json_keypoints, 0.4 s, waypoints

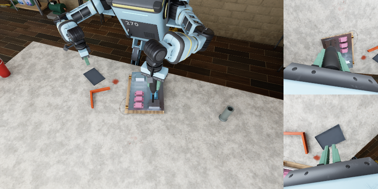R 475 -230 137, 0 0 -100, -67 -74 0, 10. L 611 266 247, 1 0 -100, -12 -99 0, 37. Base. Camera 1093 402 857, -55 -23 -81, -34 94 -3
{"right": {"points": [475.0, -230.7, 257.0, 485.4, -219.2, 137.1, 465.2, -241.5, 136.9]}, "left": {"points": [609.8, 265.9, 366.7, 607.2, 237.7, 246.6, 614.2, 294.3, 246.7]}, "base": [0.0, 0.0, 0.000]}

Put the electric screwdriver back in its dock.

{"right": {"points": [474.8, -230.3, 257.2, 485.2, -218.9, 137.2, 465.0, -241.2, 137.1]}, "left": {"points": [609.6, 266.2, 367.7, 607.6, 242.7, 247.7, 613.5, 289.7, 247.7]}, "base": [0.0, 62.1, -0.002]}
